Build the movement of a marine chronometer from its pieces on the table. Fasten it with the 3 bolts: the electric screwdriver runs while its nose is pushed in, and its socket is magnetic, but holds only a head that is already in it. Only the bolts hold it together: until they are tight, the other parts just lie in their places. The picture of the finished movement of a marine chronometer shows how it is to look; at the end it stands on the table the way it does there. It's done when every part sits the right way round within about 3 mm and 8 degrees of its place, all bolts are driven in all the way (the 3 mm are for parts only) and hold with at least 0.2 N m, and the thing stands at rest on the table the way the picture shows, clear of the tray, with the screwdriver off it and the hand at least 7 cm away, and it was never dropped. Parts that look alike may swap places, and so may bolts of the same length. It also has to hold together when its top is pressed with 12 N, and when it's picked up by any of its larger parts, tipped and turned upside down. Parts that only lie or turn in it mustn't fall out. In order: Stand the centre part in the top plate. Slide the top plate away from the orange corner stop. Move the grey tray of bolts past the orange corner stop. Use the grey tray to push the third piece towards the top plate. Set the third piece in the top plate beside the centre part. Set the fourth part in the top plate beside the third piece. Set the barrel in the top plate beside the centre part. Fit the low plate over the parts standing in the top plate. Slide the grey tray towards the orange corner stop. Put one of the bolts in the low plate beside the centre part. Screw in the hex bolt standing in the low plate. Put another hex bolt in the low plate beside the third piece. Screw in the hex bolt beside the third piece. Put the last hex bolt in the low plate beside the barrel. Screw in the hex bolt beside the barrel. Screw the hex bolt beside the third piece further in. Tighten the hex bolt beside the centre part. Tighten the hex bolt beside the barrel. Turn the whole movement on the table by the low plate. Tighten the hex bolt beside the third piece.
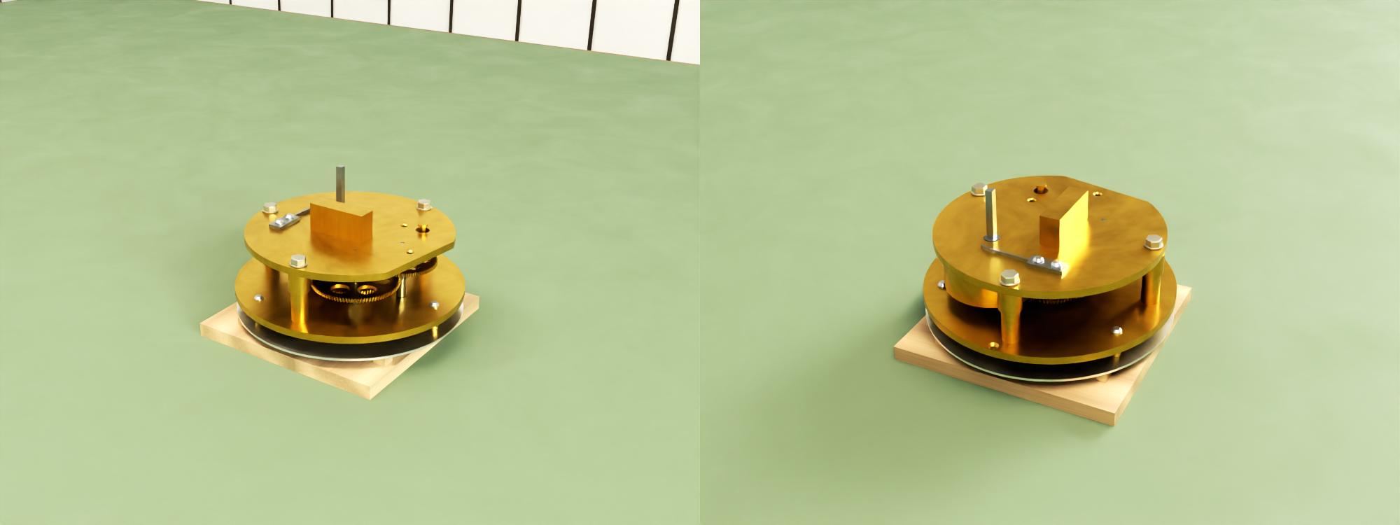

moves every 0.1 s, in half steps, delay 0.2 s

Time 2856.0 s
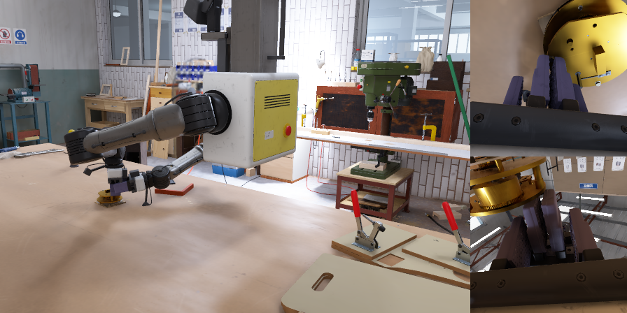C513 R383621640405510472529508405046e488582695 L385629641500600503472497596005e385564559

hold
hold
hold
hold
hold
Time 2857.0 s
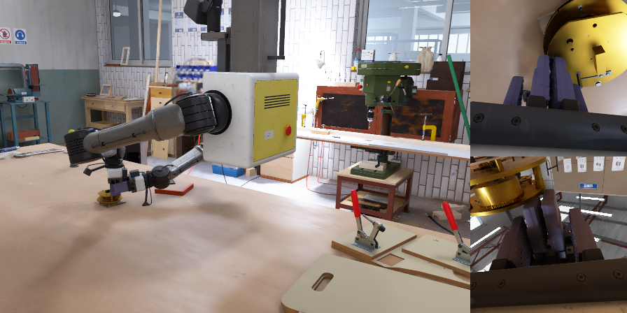C513 R383621640405510472529508405046e488582695 L385629641500600503472497596005e385564559

R501500501501500499460
R501500501501500499460
R501500501500500500460
hold
hold
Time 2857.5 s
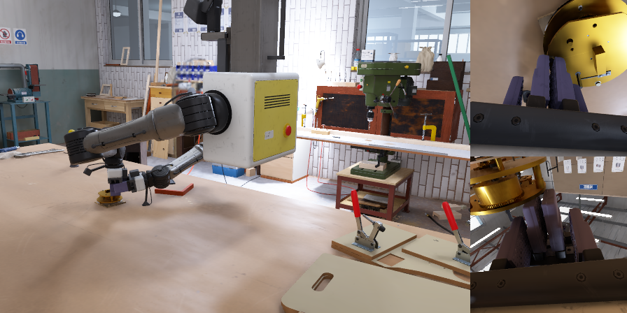C513 R382621640405511472529508405046e488581695 L385629641500600503472497596005e385564559

R501500504500500500462
hold
hold
hold
hold
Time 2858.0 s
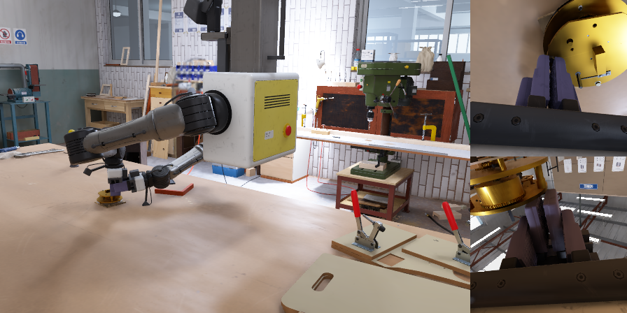C513 R382621641405510472529508405031e488582695 L385629641500600503472497596004e385564559

hold
hold
hold
hold
hold
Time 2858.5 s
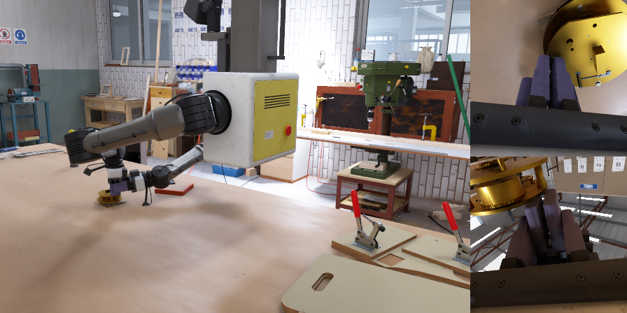C513 R382621641405510472529508405031e488582695 L385629641500600503472497596004e385564559

hold
hold
hold
hold
hold
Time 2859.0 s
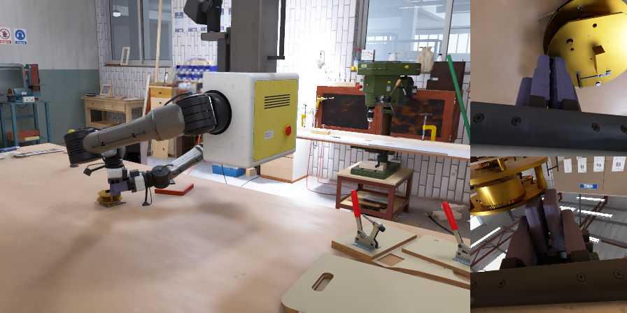C513 R382621641405510472529508405031e488582695 L385629641500600503472497596004e385564559

hold
hold
hold
hold
hold
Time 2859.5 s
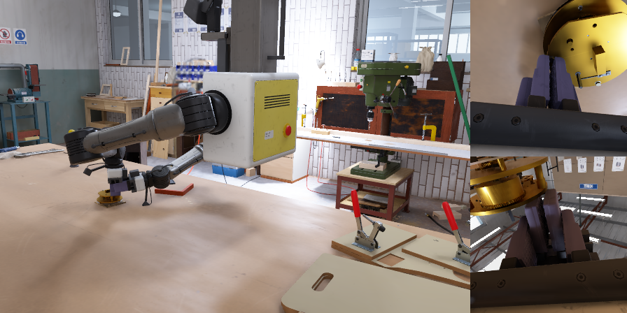C513 R382621641405510472529508405031e488582695 L385629641500600503472497596004e385564559

hold
hold
hold
hold
hold
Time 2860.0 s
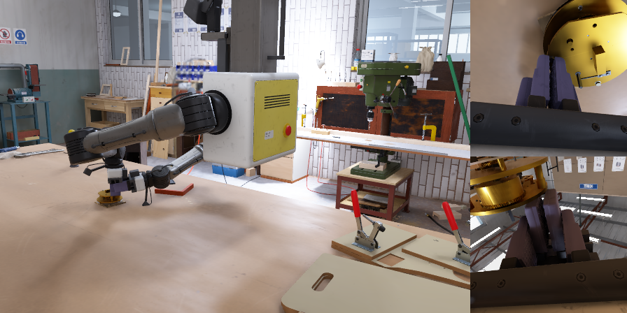C513 R382621641405510472529508405031e488582695 L385629641500600503472497596004e385564559

hold
hold
hold
hold
hold
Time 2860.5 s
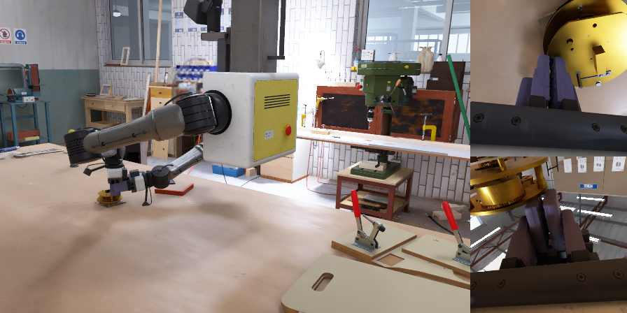C513 R382621641405510472529508405031e488582695 L385629641500600503472497596004e385564559

hold
hold
hold
hold
hold
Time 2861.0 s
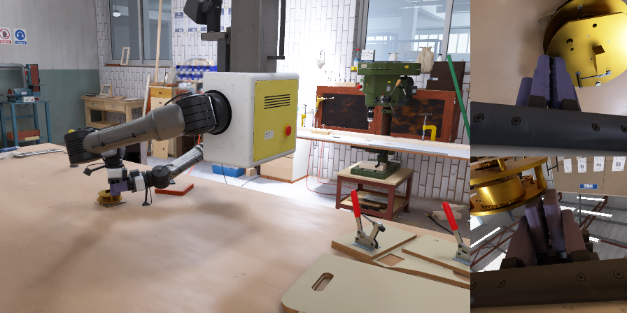C513 R382621641405510472529508405031e488582695 L385629641500600503472497596004e385564559

hold
hold
hold
hold
hold
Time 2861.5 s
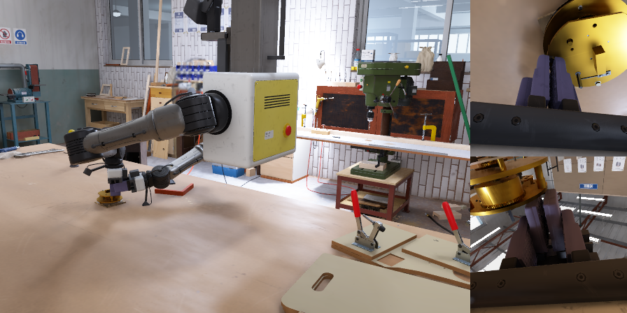C513 R382621641405510472529508405031e488582695 L385629641500600503472497596004e385564559

hold
hold
hold
hold
hold
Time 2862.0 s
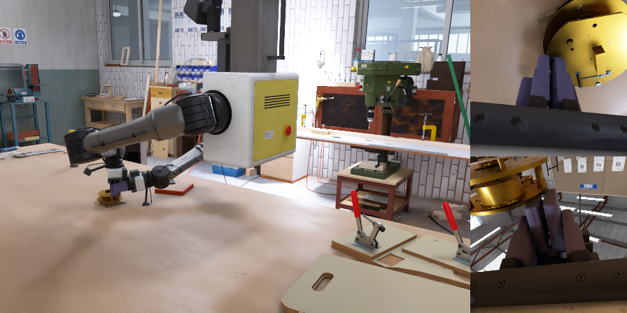C513 R382621641405510472529508405031e488582695 L385629641500600503472497596004e385564559

hold
hold
hold
hold
hold
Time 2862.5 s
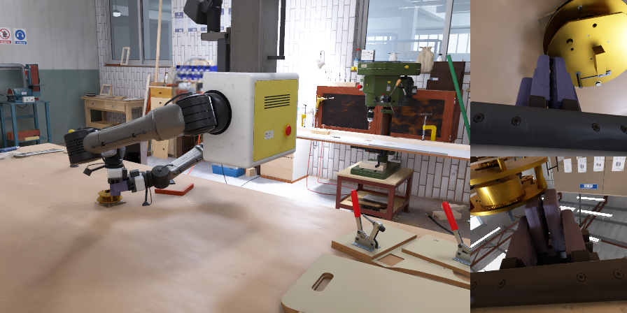C513 R382621641405510472529508405031e488582695 L385629641500600503472497596004e385564559

hold
hold
hold
hold
hold
